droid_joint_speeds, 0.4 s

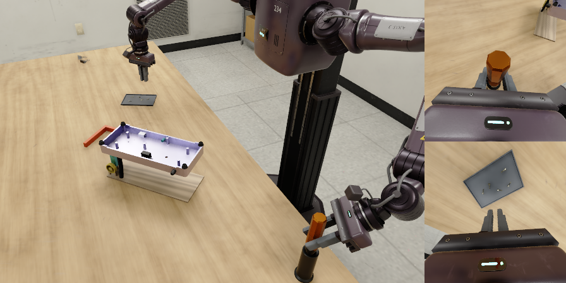R joints 101 68 -125 80 -66 8 -117, 469 -484 89, 0 0 -100, 64 -77 0, 9. L joints 44 112 -96 92 8 42 72, 357 580 148, 67 -36 -64, -47 -88 0, 30. Torso joints 729. Base. Camera 757 924 782, -33 -73 -60, -91 41 0

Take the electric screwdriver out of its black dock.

[-0.23, -0.28, 0.07, -0.10, 0.14, 0.00, 0.34, 0.91, -0.06, 0.37, 0.38, 0.24, -0.27, 0.13, 0.08, 0.82, 0.000, 0.000, 0.000, 0.000]
